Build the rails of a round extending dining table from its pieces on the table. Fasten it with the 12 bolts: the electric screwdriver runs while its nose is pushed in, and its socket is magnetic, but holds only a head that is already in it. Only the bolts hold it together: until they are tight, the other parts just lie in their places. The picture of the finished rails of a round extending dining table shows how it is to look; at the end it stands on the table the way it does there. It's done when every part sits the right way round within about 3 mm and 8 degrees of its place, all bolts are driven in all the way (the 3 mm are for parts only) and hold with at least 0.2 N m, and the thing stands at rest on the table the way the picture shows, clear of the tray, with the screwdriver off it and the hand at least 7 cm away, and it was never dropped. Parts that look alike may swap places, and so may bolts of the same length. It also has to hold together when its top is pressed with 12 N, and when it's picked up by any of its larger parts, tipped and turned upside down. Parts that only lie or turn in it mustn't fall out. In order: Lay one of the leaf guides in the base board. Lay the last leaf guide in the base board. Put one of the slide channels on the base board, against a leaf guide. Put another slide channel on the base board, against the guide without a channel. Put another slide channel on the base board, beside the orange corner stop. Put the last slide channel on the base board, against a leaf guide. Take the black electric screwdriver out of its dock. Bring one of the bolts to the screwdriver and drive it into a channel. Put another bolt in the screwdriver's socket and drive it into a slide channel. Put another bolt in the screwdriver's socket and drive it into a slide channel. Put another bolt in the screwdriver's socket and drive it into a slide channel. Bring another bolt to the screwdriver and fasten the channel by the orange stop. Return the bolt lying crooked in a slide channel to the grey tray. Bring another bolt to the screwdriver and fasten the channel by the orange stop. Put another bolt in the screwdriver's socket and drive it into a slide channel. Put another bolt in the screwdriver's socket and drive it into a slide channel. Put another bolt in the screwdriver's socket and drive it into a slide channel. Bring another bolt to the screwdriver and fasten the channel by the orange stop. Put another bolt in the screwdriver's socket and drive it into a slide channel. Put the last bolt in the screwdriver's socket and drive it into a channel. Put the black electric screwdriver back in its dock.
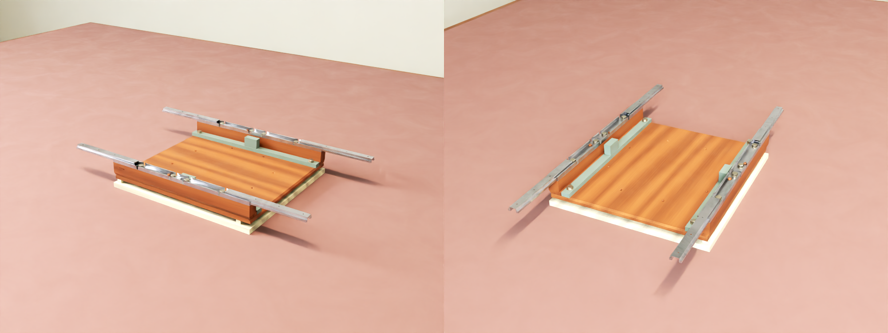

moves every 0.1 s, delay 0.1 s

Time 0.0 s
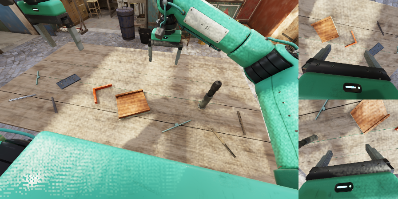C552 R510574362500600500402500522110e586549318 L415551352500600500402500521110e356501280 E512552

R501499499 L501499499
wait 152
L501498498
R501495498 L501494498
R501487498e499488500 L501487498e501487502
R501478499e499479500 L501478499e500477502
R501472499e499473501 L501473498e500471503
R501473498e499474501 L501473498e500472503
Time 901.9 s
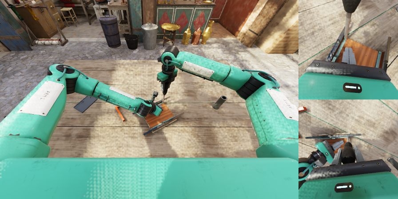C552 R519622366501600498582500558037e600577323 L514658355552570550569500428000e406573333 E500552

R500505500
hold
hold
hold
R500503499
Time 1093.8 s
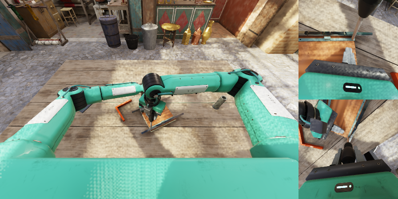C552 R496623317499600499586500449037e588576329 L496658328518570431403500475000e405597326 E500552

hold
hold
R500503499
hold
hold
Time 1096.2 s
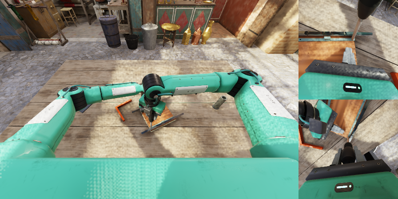C552 R496624317499600499586500449037e588577329 L496658328518570431403500475000e405597326 E500552

hold
hold
hold
hold
hold
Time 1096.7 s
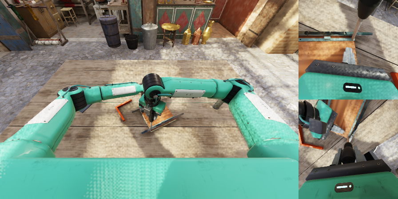C552 R496623317499600499586500449037e587587327 L496658328518570431403500475000e405597326 E500552

hold
R500502499
R500498499e502494501
R500494499e502487503
R500492499e502484504
R500486498e501479505
R500476498e502466507
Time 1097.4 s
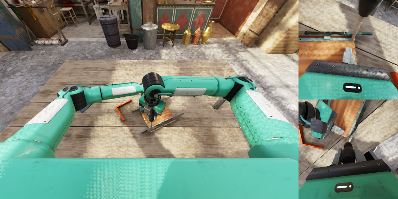C552 R496622317499600498586500449037e587582327 L496658328518570431403500475000e405597326 E500552

R499468499e501464506 L499503498
R500461499 L499496499
R500461499e499474504 L499486502500500500500
R500468499e501471503 L498476511
R500477499e503471501 L493472521
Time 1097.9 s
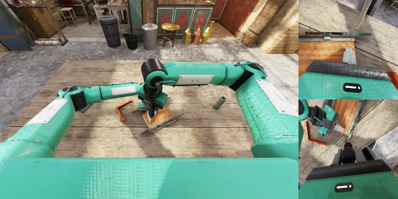C552 R496604317499600498586500449037e587563330 L495655329518570431403500475000e405594326 E500552

R500488499 L483473531502501499500e497483506
Re502495500 L472480534504503498500
L460490526508506497500
L450497517510508496500
L444502510511509496500
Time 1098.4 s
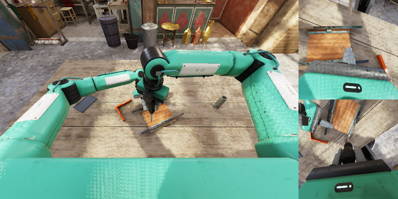C552 R496600317499600498586500449037e587558330 L482645343517575436402506481000e395586326 E500552

L443502509511509496500e460489485
L444503510511509496500
L445503510511510496500
L445502509511510497500
L446501509511510497500e469489480
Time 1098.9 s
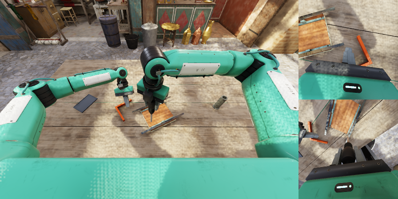C552 R496600317499600498586500449037e587558330 L452646349513585449401516500000e374581316 E500552

L446501509510510498500
L446502510511511498500
L446503510511511498500
L445502510510511499500e476491478
L446501511510511499500
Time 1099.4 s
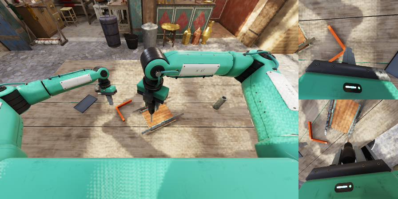C552 R496600317499600498586500449037e587558330 L426648355510592463404519520000e361578306 E500552

L447501512510511499500
L446501511510511500500
L446501511511511501500
L446500511511511501500e485492480
L447500511510511501500
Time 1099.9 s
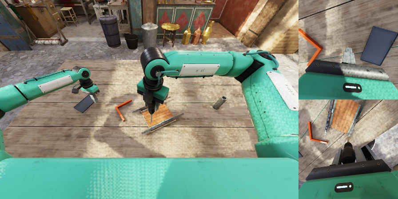C552 R496601317499600498586500449037e588558330 L398650361506598479410514542000e350574294 E500552

L445500512510512501500
L447503511509512502500
L449507510509511502500
L459512508508509502500
L476516504505505501500
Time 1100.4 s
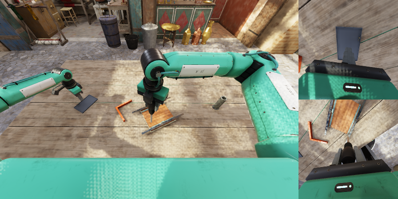C552 R496601317499600498586500449037e588559330 L369652368502600495421504562000e343573284 E500552

L492515502502502501500
L500509500
L501502499
hold
hold
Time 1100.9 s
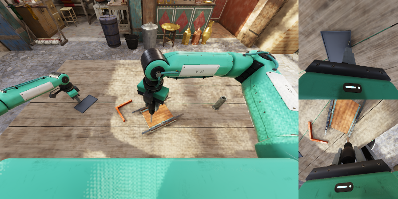C552 R497601317499600498586500449037e588559330 L363659370500600500424500565000e343575283 E500552

hold
hold
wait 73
L498500497
L493502493
L491504491501501500500
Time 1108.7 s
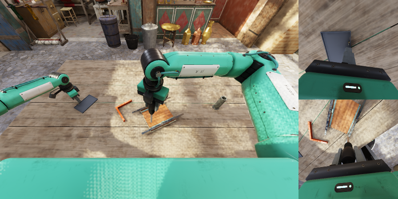C552 R496601317499600498586500449037e588559330 L362659369500600500424500565000e342575282 E500552

L492504491
L494503494
L497503497e500499502
L500503499
L501503499
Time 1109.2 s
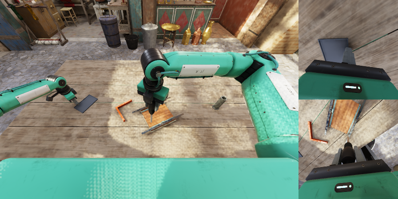C552 R497600317499600498586500449037e588559331 L358661366500600500425500566000e341573280 E500552

L504501497
L507500494
L509500493
L510501492
L510501492
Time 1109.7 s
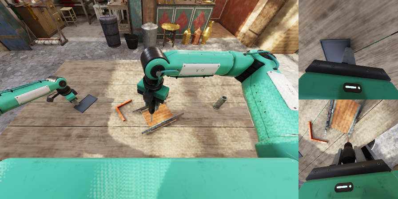C552 R496600317499600498586500449037e588558331 L361661365500600501425500566000e341573279 E500552

L509500493500500500514
L508497496500500500506
L506491501500500500509
L505487508
L506487515
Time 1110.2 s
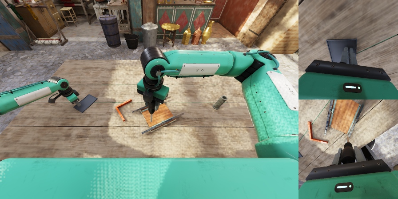C552 R496600317499600498586499449037e588558331 L364660363500600501425500566010e340573278 E500552

L506491513
L504495506
hold
hold
hold
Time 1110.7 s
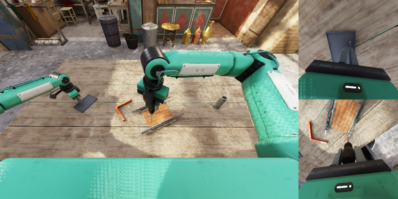C552 R496600317499600498586500449037e588558330 L366657367500600500425500566010e342573281 E500552

hold
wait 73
L501499499500500500503
L498503498500495500503
L495510497500488500496
L495513497499487500500
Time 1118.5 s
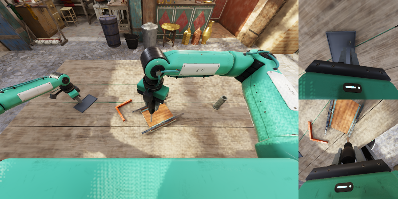C552 R496600317499600498586500449037e588558331 L366657367500600500423500564013e342573281 E500552

L497512498499492500500
L500507500500497501500
L500504499
hold
hold
